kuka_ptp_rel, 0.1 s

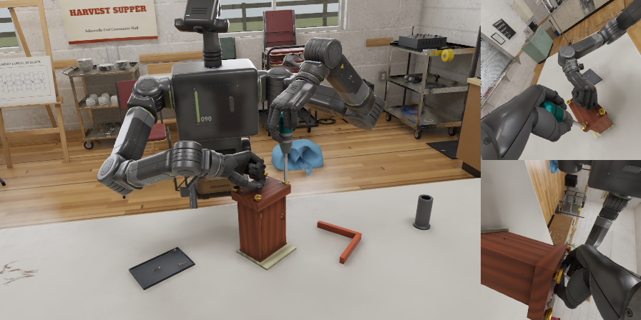R joints 62 18 -49 87 107 -72 -124, 474 86 198, 37 79 -50, -91 42 -1, 0, tips 18 38 106, 19 56 108, 6 43 74, -10 40 66, -21 39 59. L joints 82 42 -41 105 91 -91 -2, 462 141 330, 3 -5 -100, -49 87 -6, 23, tips 22 -29 123, 25 -65 125, 6 -69 125, -10 -43 56, -22 -42 50. Torso joints 245. Base. Camera 1332 -71 654, -91 10 -40, 13 99 -5

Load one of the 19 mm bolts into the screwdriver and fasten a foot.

R: SET_thumb({thumb_x -0.8, thumb_y -1.1, thumb_z 0.1})
L: GRIP(7.6)
